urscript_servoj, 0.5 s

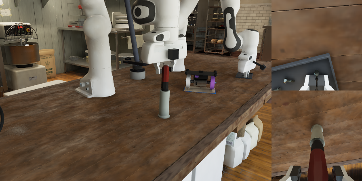R joints 38 -12 -45 152 -14 38 18, 473 -398 192, 0 0 -100, 22 98 0, 48. L joints -13 28 2 139 -4 14 -192, 529 448 15, 0 0 -100, -7 -100 0, 2. Camera 974 -1153 396, -62 72 -30, 76 65 0
servoj([0.6561, -0.2160, -0.7769, 2.6558, -0.2493, 0.6588, 0.3103]) # right
rq_move(103) # right
servoj([-0.2351, 0.4815, 0.0373, 2.4235, -0.0723, 0.2377, -3.3452]) # left
rq_move(248) # left

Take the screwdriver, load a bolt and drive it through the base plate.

servoj([0.6702, -0.1740, -0.7894, 2.6647, -0.2167, 0.6109, 0.2866]) # right
servoj([-0.2353, 0.4864, 0.0378, 2.4237, -0.0722, 0.2333, -3.3452]) # left
rq_move(240) # left
